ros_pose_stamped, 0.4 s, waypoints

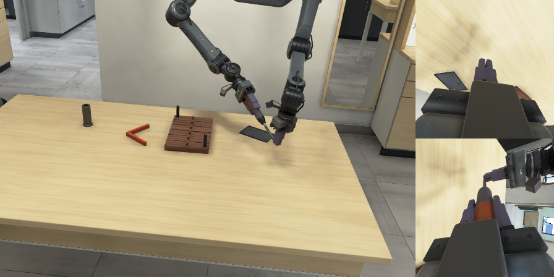R 430 132 197, 49 71 -51, 41 32 85, 34. L 521 263 119, -11 -15 -98, 82 -57 0, 2. Base. Camera 1960 490 893, -82 -30 -48, -38 93 6
right_pose: {position: {x: 0.4296, y: 0.1316, z: 0.1973}, orientation: {x: 0.323, y: 0.806, z: 0.483, w: 0.111}}
right_gripper: {position: 0.0339}
left_pose: {position: {x: 0.5205, y: 0.2625, z: 0.1187}, orientation: {x: 0.883, y: 0.460, z: -0.083, w: 0.044}}
left_gripper: {position: 0.0016}
base: {forward: 0.0000, left: 0.0000, turn_left: 0.000}

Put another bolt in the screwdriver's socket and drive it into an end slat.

right_pose: {position: {x: 0.4301, y: 0.1317, z: 0.1979}, orientation: {x: 0.324, y: 0.805, z: 0.484, w: 0.111}}
right_gripper: {position: 0.0000}
left_pose: {position: {x: 0.5204, y: 0.2623, z: 0.1177}, orientation: {x: 0.883, y: 0.460, z: -0.083, w: 0.044}}
left_gripper: {position: 0.0116}
